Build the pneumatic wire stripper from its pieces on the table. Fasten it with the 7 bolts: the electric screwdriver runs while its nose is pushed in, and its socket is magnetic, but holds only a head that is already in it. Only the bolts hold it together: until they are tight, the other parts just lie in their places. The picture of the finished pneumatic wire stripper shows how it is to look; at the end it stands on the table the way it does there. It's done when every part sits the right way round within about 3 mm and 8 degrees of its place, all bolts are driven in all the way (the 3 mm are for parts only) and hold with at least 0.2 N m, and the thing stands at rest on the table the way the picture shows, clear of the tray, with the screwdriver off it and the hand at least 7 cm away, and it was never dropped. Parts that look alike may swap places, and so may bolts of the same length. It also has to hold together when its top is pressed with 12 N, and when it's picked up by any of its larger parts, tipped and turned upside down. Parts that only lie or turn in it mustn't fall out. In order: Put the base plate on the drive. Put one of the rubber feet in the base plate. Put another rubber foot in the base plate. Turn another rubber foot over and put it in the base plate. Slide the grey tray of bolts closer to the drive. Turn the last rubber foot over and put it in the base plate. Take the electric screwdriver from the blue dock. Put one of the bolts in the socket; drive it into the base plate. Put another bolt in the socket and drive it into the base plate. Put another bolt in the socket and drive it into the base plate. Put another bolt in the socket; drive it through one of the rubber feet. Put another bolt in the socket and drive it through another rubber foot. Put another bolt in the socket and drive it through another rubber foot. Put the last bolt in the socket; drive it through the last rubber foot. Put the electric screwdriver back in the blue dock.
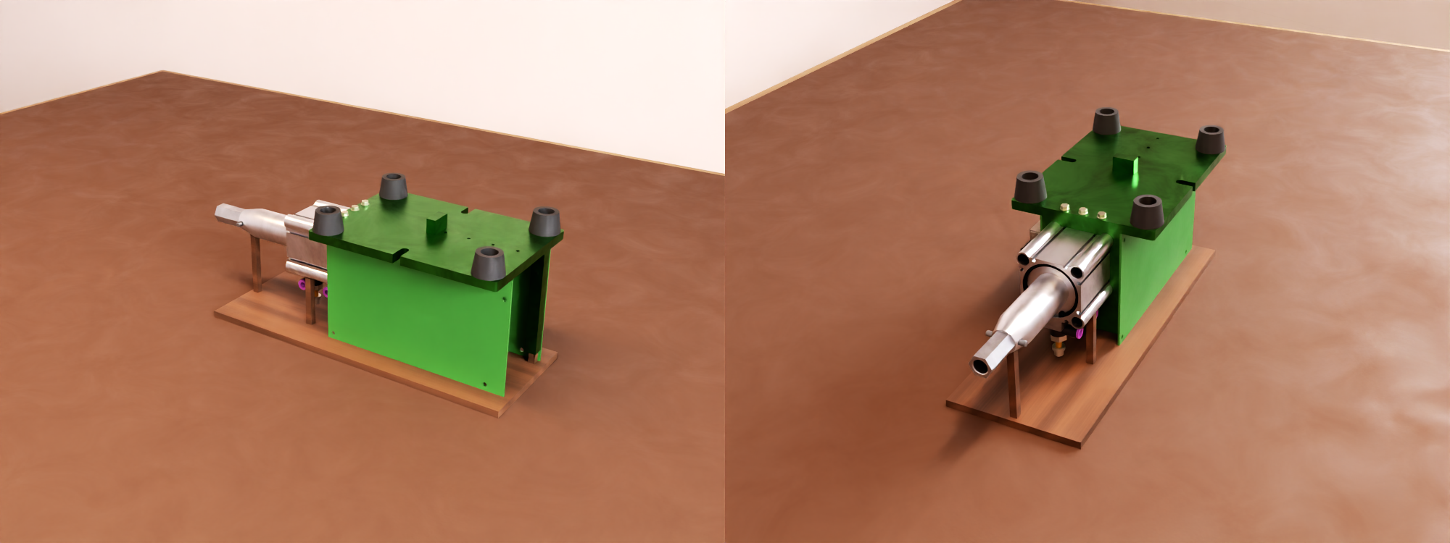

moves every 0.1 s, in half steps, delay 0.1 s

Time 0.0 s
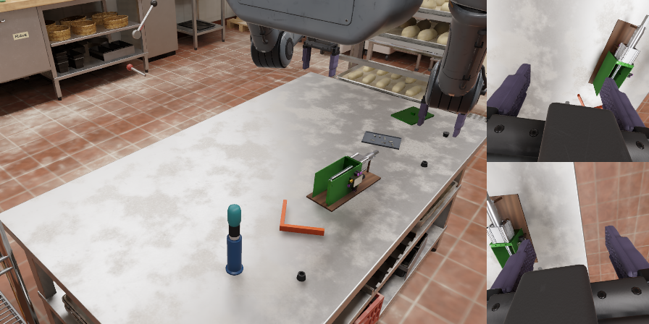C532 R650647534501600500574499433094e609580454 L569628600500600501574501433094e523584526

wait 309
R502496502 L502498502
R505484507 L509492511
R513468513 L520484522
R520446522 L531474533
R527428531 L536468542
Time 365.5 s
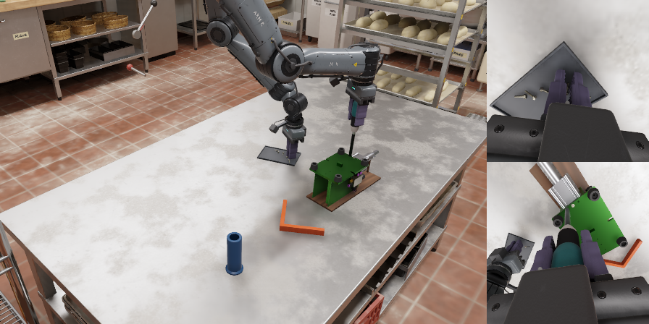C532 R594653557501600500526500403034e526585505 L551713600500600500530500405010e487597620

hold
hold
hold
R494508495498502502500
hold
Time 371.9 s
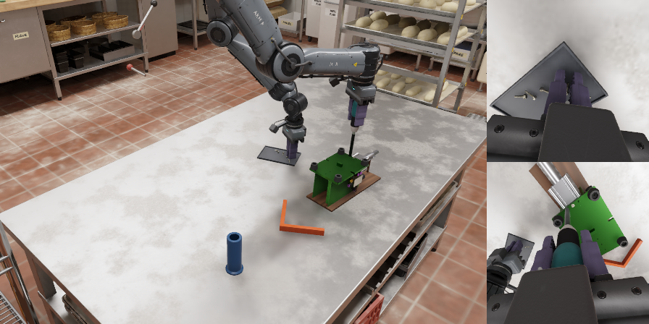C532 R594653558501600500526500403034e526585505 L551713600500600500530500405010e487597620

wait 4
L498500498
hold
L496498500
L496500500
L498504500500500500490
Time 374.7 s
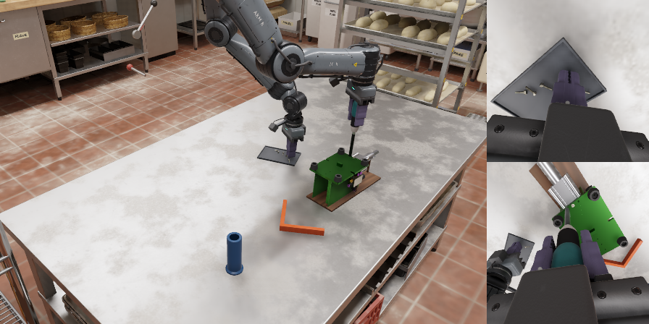C532 R594653557501600500526500403034e526585505 L551711599501600500530500405002e485597620

L513446509500494500500
Re510494499 L508468505
hold
R494508497e514492498 L504494500500496500500
R494498497 L521468512500488500500
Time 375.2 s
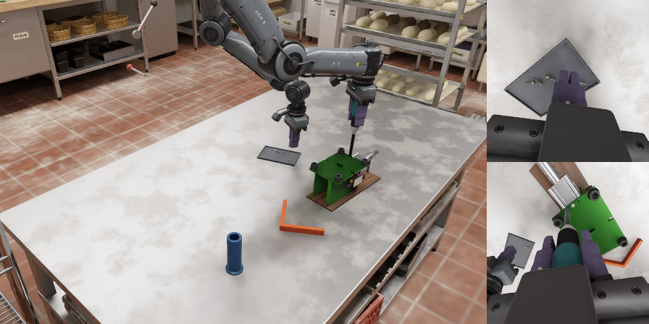C532 R594653557501600500526500403034e527584505 L553702601501600500533500406002e480597622

R496488498 L540442524500480500500
R498482500 L549432531500476500500
R500466500 L551432534500474500500
R501450506 L554430536502474500500
R494446515506498497500 L553430534502476500500
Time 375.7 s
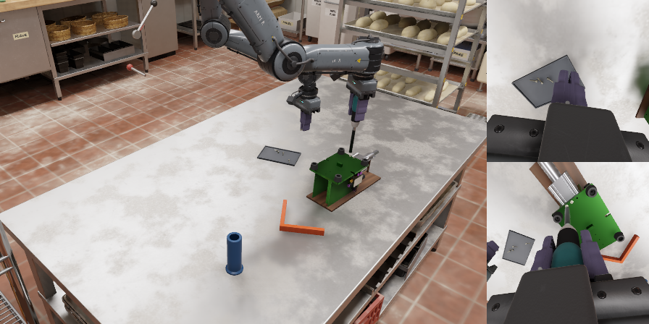C532 R594647557500600499526499403034e527584506 L565686608501600500552500415002e481598619

R477462544523490488500 L553432530500476500500
R460484570536484480500e454530477 L553434530500474502500
R451498583541480472500 L551436530500476502500
R449504583543478470500 L549440527500478500500
R444508576546478469500 L538450524502482500500
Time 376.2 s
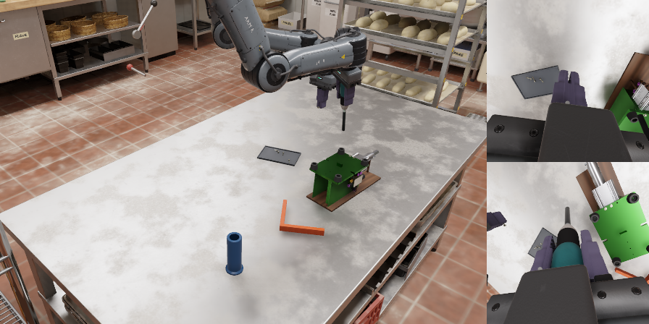C532 R586641573516595527540519410034e517590503 L580667617500600500570500429002e490597613

R443510566544480464500 L528460519502486500500
R446512551538482462500 L521472514500488500500
R452514537534484461500 L513482507500492500500
R457514524531488459500 L508490503
R460514514529492457500
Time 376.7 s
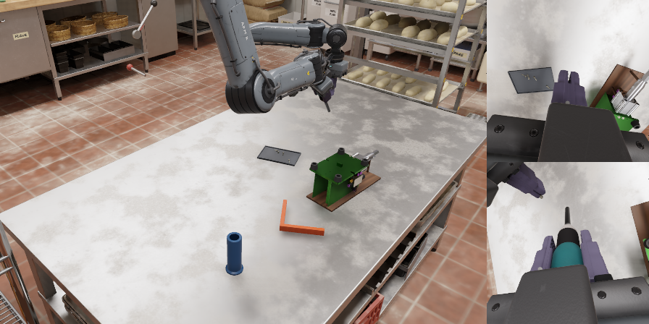C532 R571644588536570562563531429034e508595479 L586658621500600501578500437002e496596612

R461516504525494454500
R464518494521496454500
R465516486519498454500
R466514482519500454500
R464514476517502456500
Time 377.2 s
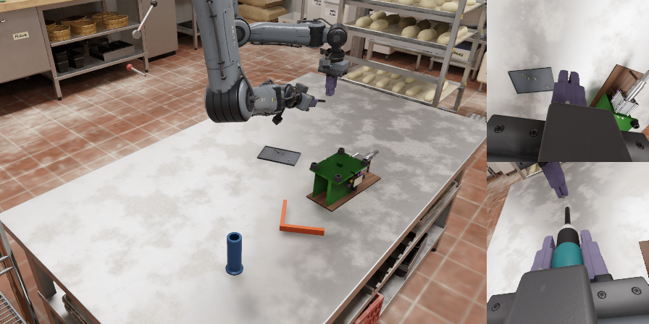C532 R561648588555535576576515437034e496596471 L586658621500600501578501437002e497596612

R470514479514502459500
R492512497511502471500
R512508519508502483500 L502500502
R519504526
R516504520
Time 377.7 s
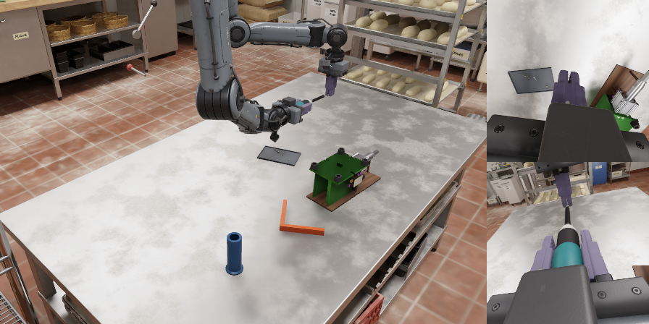C532 R558652588563510577577500437034e491598477 L586658621500600501578501437002e497596612

R509502509
hold
hold
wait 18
R502500502
R506502505
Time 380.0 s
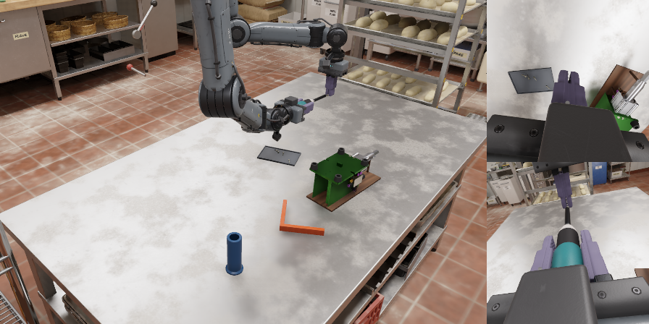C532 R560652589563510577577501437034e492598480 L586658621500600501578501437002e497596612

R509502509
R509504511
R507504509
R504502504
R502498502
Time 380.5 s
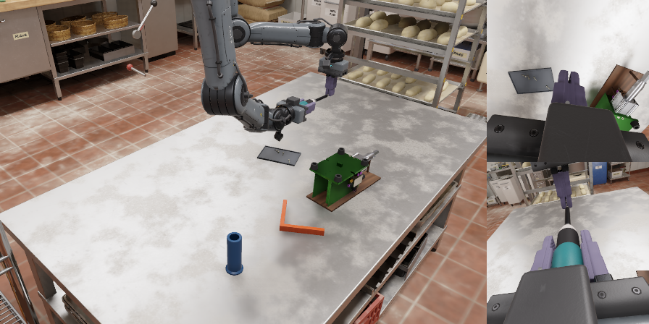C532 R561653592563510577577501437034e493598483 L586658621500600501578501437002e497596612

hold
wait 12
R500500500
R502500502
R504500504
R505498507
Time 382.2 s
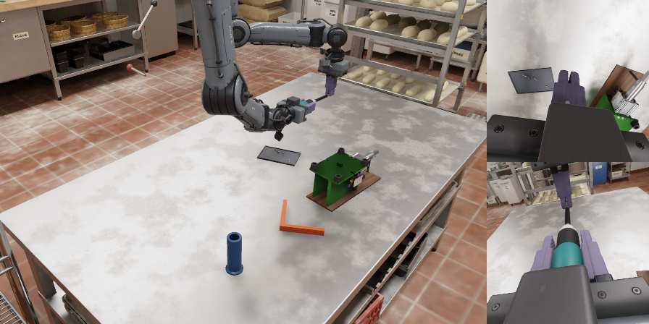C532 R562653592563510577577501437034e493598483 L586658621500600501578501437002e497596612

R507498507
R509496509500500498500
R511496513
R511496513
hold
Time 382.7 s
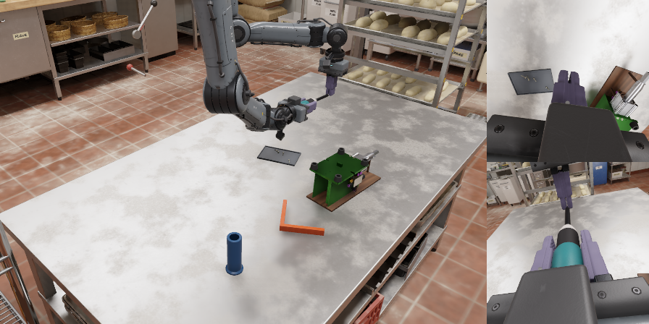C532 R563653593563510577577500437034e494598485 L586658622501600502578500437002e497596613

R504496504
R500496500
R498498498
R498498498
R500498498
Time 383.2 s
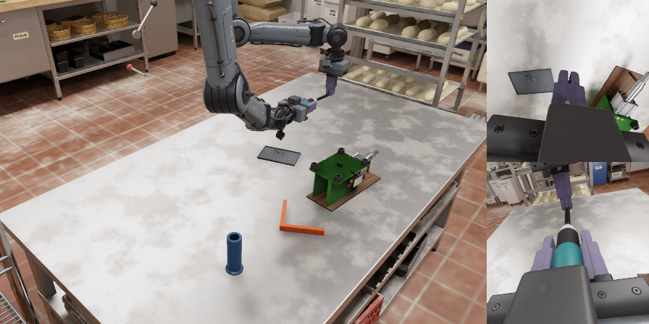C532 R563653593563510577577500437034e494598485 L586658622500600501578501437002e497596612

hold
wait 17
L500500500500500500515
L500500500500500500514
hold
hold
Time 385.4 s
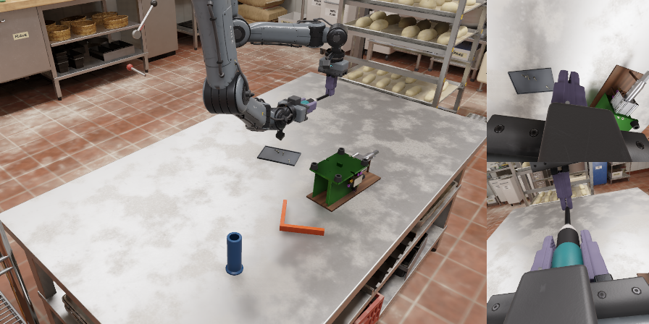C532 R563653593563510577577500437034e494598485 L586658621500600501578501437002e497596612

L500500500
hold
R493498493 L504498504
R482496480 L509496511
R483494468498502504500 L509496513500504500494
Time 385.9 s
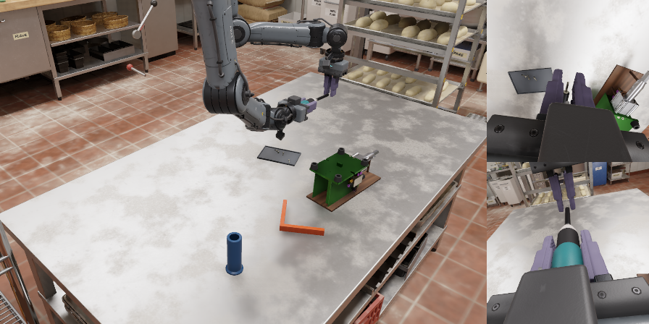C532 R562653593563510577577500437034e494598484 L586658622500600501578501437016e497596612

R494490463491504509500 L505500511500510500500
R519486470484508514500 L496510502500522500500
R552482483478512522500 L479520492500542500500
R569480491473516525500 L465530484500558500500
R574480490473518527500 L462536480500566500500
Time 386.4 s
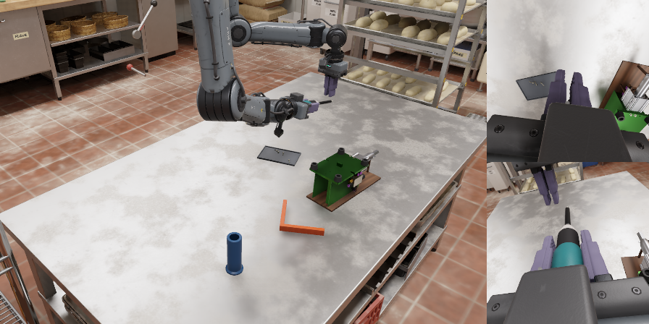C532 R565650585566527571573501432034e492597474 L585660623500600501565501424010e497596613

R566482481473518531500e537496512 L458538475500570500500
R563480473472518533500 L456538477500572500500
R560478466472518533500 L460536480498572500500e478502532
R554480462472518535500 L458538479498570500500
R551480457474520537500 L458540481500570500500
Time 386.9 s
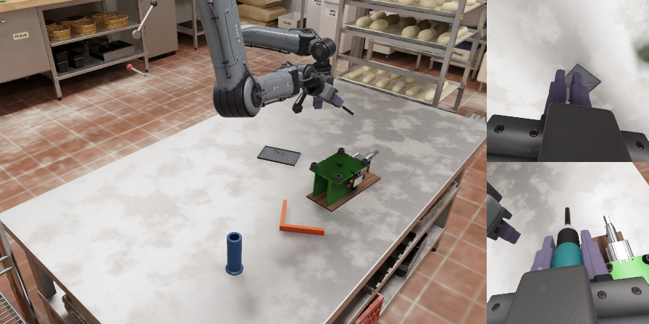C532 R583645579562563547560501420034e502596478 L573670616501600501503501400010e489597619

R546482451474522539500 L456542479500572502500
R540484446475522544500 L458540479500572502500
R536484444477522546500 L458540479498572500500
R528490441477522550500 L456538477498572500500
R522492442478522552500 L456536475500570500500
